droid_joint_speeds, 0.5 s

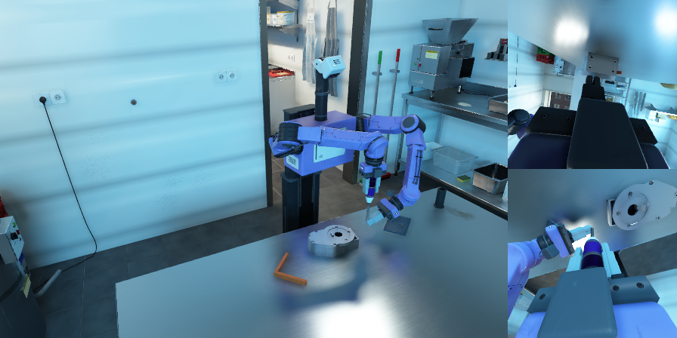R joints 125 26 65 99 -31 -95 108, 471 -63 246, -1 0 -100, -29 -96 0, 35. L joints 107 15 35 89 46 -51 63, 465 -45 78, -22 -85 -48, 97 -25 0, 2. Torso joints 701. Base. Camera 1367 -1051 964, -81 41 -43, 47 88 -5

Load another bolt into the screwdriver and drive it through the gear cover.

[0.02, -0.02, -0.05, 0.04, -0.02, 0.09, 0.12, 0.73, 0.00, 0.00, 0.00, 0.00, 0.00, 0.00, 0.00, 1.00, 0.000, 0.000, 0.000, 0.000]
